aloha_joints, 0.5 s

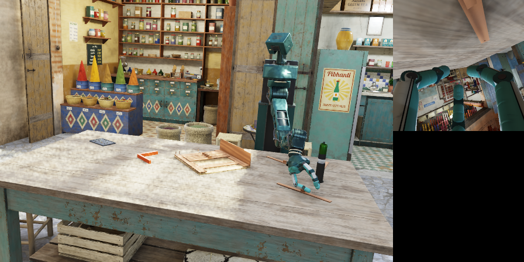R joints -12 47 68 -10 -84 -63, 738 191 69, 58 57 -58, -15 77 61, 34, tips 0 -26 152, 22 12 152, -22 12 152. Torso joints 497. Base. Camera 2164 10 605, -95 -23 -23, -24 97 5
[-0.217, 0.824, 1.191, -0.178, -1.464, -1.094, 0.23, 0.000, -0.026, 0.152, 0.022, 0.012, 0.152, -0.022, 0.012, 0.152, 0.497, 0.000, 0.000, 0.000]

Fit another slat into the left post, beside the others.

[-0.258, 0.891, 1.133, -0.325, -1.500, -1.638, 0.23, 0.000, -0.026, 0.152, 0.021, 0.012, 0.152, -0.021, 0.012, 0.152, 0.497, 0.000, 0.000, 0.000]
